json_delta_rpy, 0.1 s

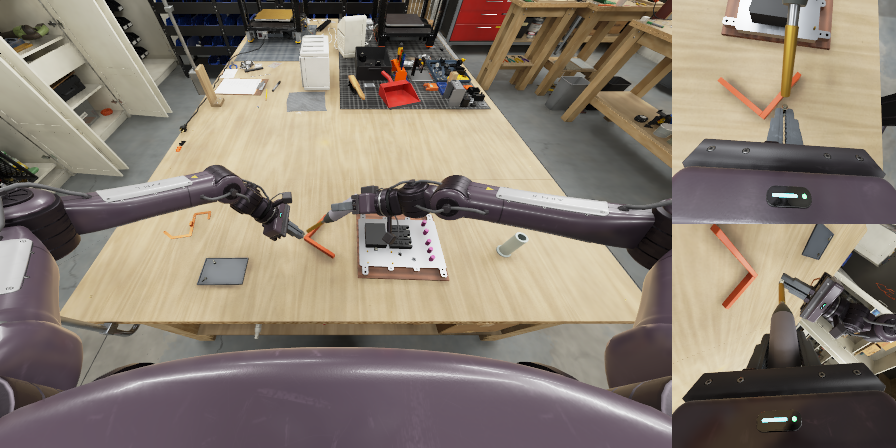R 524 -14 230, 32 79 -52, -50 61 61, 36. L 514 118 107, 0 -56 -83, -100 0 0, 3. Base. Head 0 55. Camera 129 0 717, 57 0 -82, 0 -100 0

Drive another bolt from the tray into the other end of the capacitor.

{"right": {"grip": 0.00}, "left": {"position": {"x": 0.1, "y": -2.6, "z": 2.3}, "grip": 0.00}}
